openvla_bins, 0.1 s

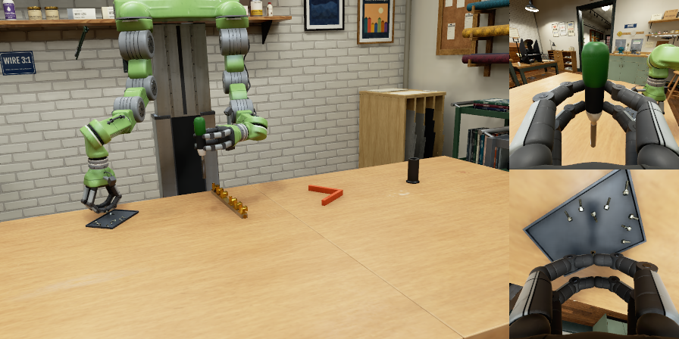R -488 134 1425, -1 96 29, -68 21 -70, 0, tips 18 -7 130, 18 6 130, -18 6 130, -18 -6 130. L -161 -85 1357, -66 22 -72, -75 -12 65, 22, tips 18 19 145, 18 -19 145, -18 -18 145, -18 19 146. Base. Camera 1242, -5 -97 -25

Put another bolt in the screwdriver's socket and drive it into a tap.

129 124 127 129 128 126 0 128 128 128 128 128 128 128 128 128 128 128 128 128 128 128 128 128 128 14 128 128 128 128 128 128 128 128 128 128 128 128 128 128 128
